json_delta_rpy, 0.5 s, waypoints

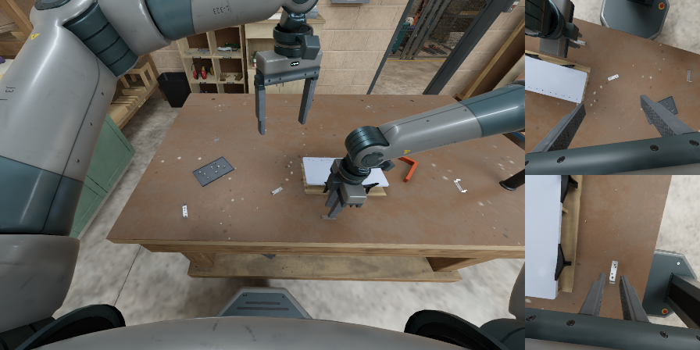R 419 -216 56, -2 0 -100, -100 0 2, 28. L 545 -47 289, 1 0 -100, -40 92 0, 110. Base. Camera 132 0 568, 64 1 -77, 2 -100 0

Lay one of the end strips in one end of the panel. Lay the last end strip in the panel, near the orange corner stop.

{"right": {"position": {"x": 0.6, "y": 6.1, "z": -20.9}, "rotation": {"roll": 0.2, "pitch": -0.5, "yaw": -1.4}}, "left": {"position": {"x": -13.7, "y": 4.7, "z": -99.5}, "rotation": {"roll": -0.2, "pitch": 0.2, "yaw": 44.3}, "grip": 0.22}}
